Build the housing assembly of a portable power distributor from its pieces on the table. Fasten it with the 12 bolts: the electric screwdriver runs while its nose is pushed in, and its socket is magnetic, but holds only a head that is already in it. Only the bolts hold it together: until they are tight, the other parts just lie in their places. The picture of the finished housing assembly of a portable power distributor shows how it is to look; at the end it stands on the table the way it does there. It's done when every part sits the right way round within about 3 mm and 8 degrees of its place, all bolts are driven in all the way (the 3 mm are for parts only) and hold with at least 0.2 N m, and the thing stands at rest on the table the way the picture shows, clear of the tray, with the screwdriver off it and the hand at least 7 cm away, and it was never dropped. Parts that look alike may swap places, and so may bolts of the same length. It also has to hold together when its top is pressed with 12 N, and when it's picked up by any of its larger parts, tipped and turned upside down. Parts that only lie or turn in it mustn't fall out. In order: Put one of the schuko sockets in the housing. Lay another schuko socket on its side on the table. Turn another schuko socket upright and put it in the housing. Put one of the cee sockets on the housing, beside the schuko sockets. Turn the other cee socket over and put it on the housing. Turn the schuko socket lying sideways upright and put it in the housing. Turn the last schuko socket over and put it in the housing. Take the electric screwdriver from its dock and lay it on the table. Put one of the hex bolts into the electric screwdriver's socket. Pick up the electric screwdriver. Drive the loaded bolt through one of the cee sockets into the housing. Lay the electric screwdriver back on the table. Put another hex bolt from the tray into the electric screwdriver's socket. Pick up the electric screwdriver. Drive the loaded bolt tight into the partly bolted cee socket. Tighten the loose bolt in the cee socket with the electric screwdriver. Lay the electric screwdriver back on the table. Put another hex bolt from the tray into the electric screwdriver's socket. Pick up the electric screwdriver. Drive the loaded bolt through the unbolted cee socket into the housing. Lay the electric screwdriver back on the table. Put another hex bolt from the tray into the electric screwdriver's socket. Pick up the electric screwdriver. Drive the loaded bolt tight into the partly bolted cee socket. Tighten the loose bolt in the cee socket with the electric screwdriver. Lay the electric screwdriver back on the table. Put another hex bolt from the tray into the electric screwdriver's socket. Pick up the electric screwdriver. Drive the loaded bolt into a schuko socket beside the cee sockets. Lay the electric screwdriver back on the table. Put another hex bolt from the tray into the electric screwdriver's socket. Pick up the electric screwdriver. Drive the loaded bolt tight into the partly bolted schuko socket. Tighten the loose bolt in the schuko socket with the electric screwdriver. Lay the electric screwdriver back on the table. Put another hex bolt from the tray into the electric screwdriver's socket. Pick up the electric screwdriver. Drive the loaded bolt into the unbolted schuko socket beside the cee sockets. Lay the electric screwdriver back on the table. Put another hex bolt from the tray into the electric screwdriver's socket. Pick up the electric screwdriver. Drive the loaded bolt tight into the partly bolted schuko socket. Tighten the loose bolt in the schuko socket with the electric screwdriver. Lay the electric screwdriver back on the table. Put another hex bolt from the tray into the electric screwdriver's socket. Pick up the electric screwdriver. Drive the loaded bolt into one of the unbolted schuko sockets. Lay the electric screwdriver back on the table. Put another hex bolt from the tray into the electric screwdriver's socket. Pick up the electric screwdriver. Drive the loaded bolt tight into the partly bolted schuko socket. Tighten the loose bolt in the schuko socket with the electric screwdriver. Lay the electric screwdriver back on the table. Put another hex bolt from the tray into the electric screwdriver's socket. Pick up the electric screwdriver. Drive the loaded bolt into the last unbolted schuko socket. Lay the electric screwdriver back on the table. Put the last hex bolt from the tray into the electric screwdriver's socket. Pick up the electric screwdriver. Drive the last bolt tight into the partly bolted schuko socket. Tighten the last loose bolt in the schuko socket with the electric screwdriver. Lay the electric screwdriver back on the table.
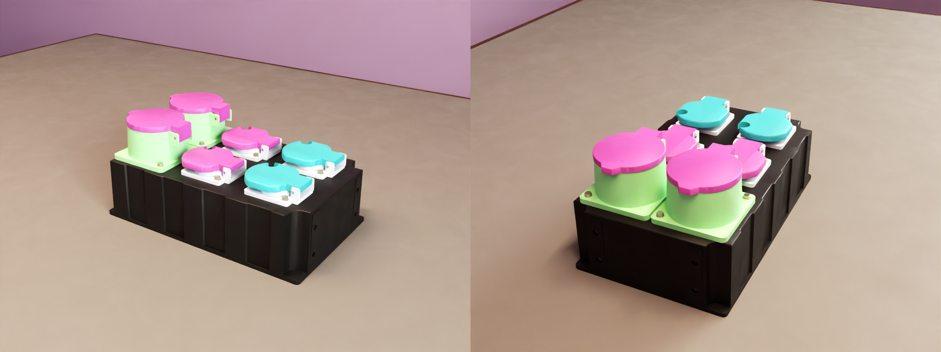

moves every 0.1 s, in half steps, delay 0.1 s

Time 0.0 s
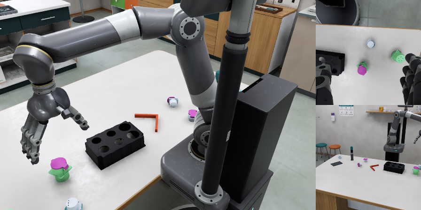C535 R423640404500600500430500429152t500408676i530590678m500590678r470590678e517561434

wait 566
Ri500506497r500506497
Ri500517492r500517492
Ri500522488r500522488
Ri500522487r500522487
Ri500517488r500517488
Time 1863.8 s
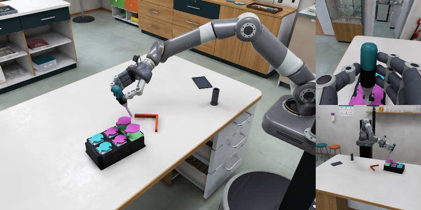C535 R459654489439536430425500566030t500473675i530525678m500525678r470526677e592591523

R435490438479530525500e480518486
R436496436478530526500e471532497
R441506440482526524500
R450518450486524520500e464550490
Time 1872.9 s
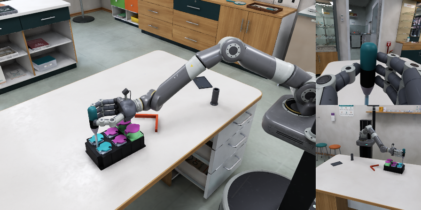C535 R437669467414499450450500586030t500472676i530525677m500525678r470525677e577614517

R496502499
R500502494
R504502495
R504502501
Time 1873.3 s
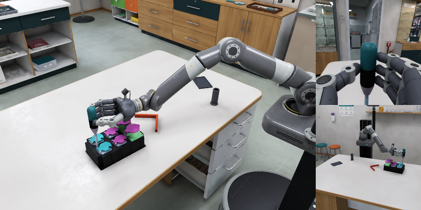C535 R436669466414499450450500586030t500472676i530525678m500525678r470525677e576614517

R503504503
R497504503
R496504502
hold
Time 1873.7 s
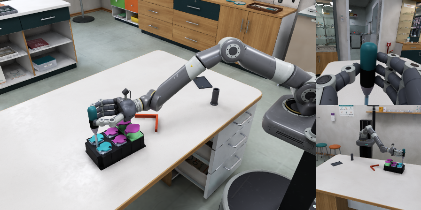C535 R436669467414499450450500586030t500472676i530525677m500525678r470525677e576615517

R501502498
hold
hold
hold
hold
hold
Ri500487496
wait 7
R500498500
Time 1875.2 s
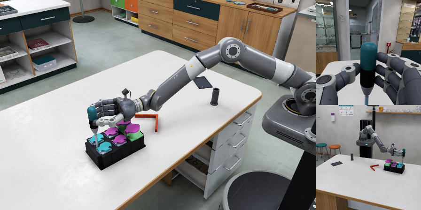C535 R436669467414499450450500586030t500472676i530525678m500525678r470525677e576614517

R500494500
R502492501
R502490501
hold
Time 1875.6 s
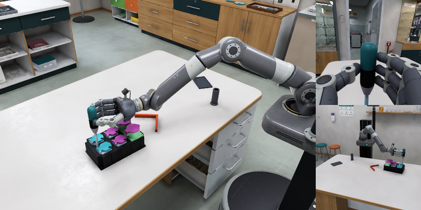C535 R436668467414500450450500586030t500472676i530525678m500525678r470525677e577613517

hold
hold
hold
hold
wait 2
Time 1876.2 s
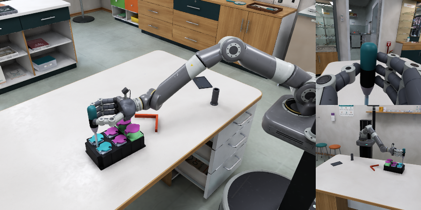C535 R436668467414500450450500586030t500472676i530525678m500525678r470525677e577613517

hold
hold
hold
hold
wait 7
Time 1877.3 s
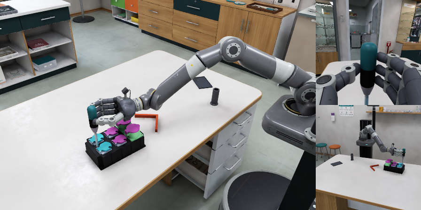C535 R436668467414500450450500586030t500472676i530525678m500525678r470525677e577613517

hold
hold
hold
hold
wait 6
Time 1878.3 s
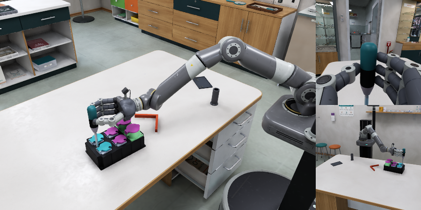C535 R436668467414500450450500586030t500472676i530525678m500525678r470525677e577613517

hold
hold
hold
hold
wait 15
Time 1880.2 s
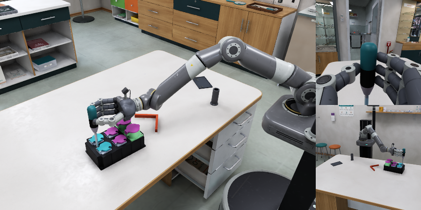C535 R436668467414500450450500586030t500472676i530525678m500525678r470525677e577613517

hold
hold
hold
hold
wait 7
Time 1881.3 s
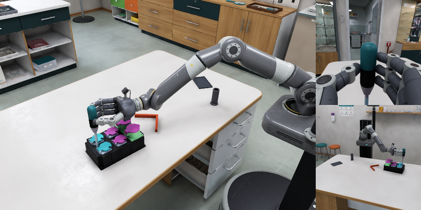C535 R436668467414500450450500586030t500472676i530525678m500525678r470525677e577613517

hold
hold
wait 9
R502500501
R503500503
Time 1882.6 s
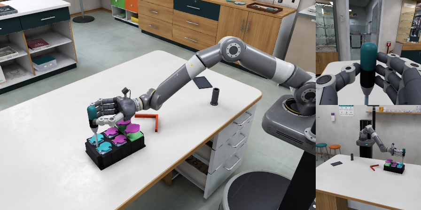C535 R436668467414500450450500586030t500472676i530525678m500525678r470525677e577613517

R503502503
hold
R500502503
hold
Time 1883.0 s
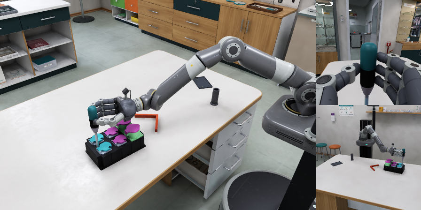C535 R437669467414500450450500586030t500472676i530525678m500525678r470525677e577613517

R498500499
R500500494
R504498495
R507498501
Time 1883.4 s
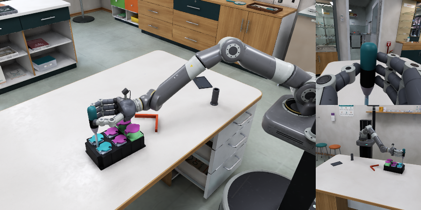C535 R436669467414500450450500586030t500472676i530525678m500525678r470525677e577614517

R503500505
R498500506
R494500500
R498500496r500488496
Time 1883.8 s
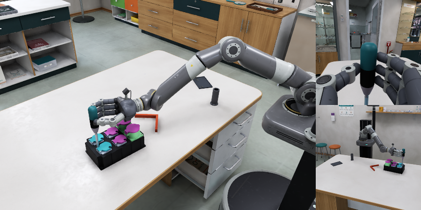C535 R437669467414499450450500586030t500472676i530525678m500525678r470525677e577614517

R504500495
hold
R502500504
R499500504
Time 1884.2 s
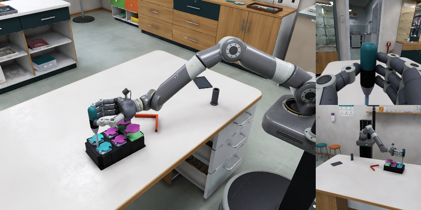C535 R437669467414500450450500586030t500472676i530525678m500525678r470526677e577614517

R497500500
R497500497
R501500498
R504502501
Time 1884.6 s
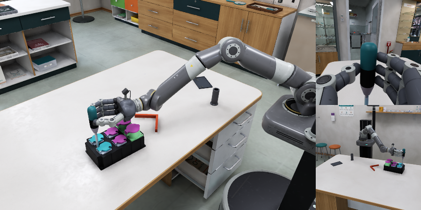C535 R436669467414500450450500586030t500472676i530525678m500525678r470525677e577614517

hold
hold
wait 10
R500500500
R499496502
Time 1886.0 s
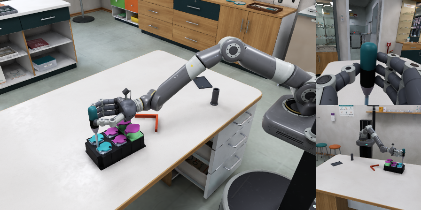C535 R437669467414499450450500586030t500472676i530525678m500525678r470525677e577614517

R499492502
R499488502
R500486500
hold
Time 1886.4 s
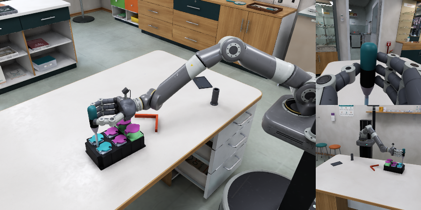C535 R436668467414500450450500586030t500472676i530525678m500525678r470525677e577613517

hold
hold
hold
hold
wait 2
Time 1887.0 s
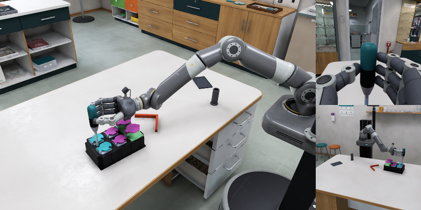C535 R436667467414500450450500586030t500472676i530525678m500525678r470525677e577613517

hold
hold
hold
hold
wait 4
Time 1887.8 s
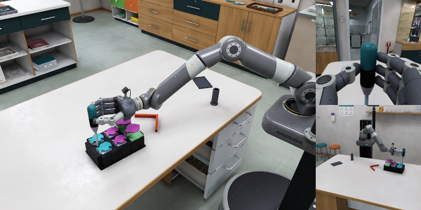C535 R436667467414500450450500586030t500472676i530525678m500525678r470525677e577613517

hold
hold
hold
hold
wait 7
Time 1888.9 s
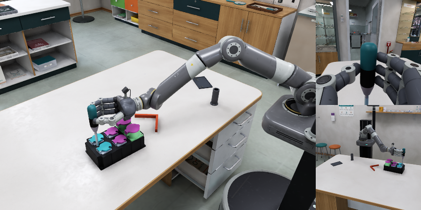C535 R436667467414500450450500586030t500472676i530525678m500525678r470525677e577613517

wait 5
Rr500488497
hold
hold
Rt500524490
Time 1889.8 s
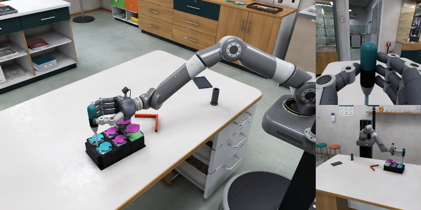C535 R436668467414500450450500586030t500472676i530525678m500525678r470526678e577613517

Rr500488496
hold
hold
Rt500524491
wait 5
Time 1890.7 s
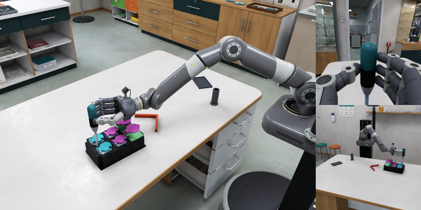C535 R436668467414500450450500586030t500473675i530525678m500525678r470526678e577613517

hold
hold
hold
hold
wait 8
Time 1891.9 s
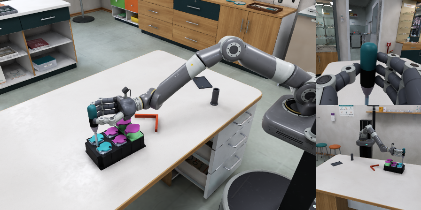C535 R436668467414500450450500586030t500473675i530525678m500525678r470526678e577613517

Rr500487496
hold
hold
hold
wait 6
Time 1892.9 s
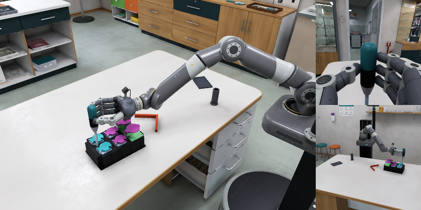C535 R436668467414500450450500586030t500473675i530525678m500525678r470526678e577613517

hold
R500500500
R501502498
R503502500
